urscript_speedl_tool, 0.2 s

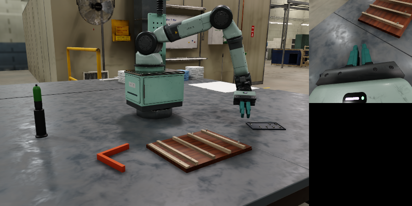R 401 296 1072, -18 57 -80, -98 -1 22, 13. Camera 371, 0 22 97, 100 0 0

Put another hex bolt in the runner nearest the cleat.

speedl(in_tool([-0.120, -0.189, -0.087, 0.47, 0.26, -0.29]), a=5)
rq_move(220)
